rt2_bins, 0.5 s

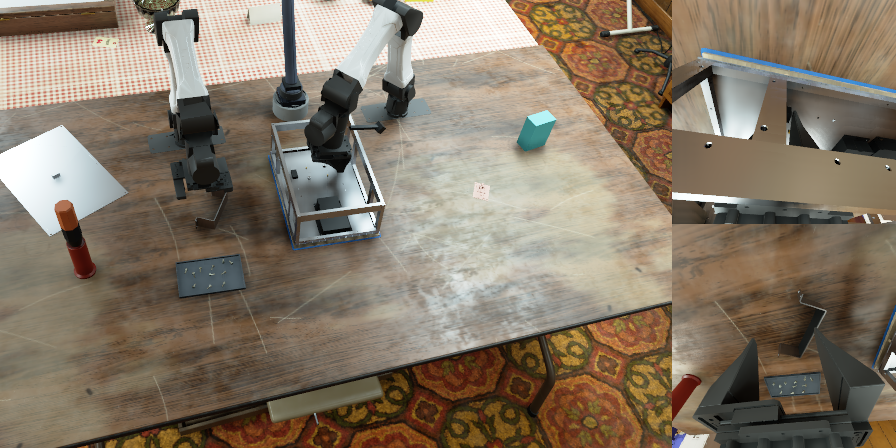R 294 -300 844, -1 0 -100, 0 100 0, 75. L 266 66 792, 0 -10 -100, 100 -4 0, 22. Camera 1401 -410 2071, -58 25 -78, 29 95 9

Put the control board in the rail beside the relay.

0 128 128 128 128 128 128 0 128 127 129 129 128 128 177
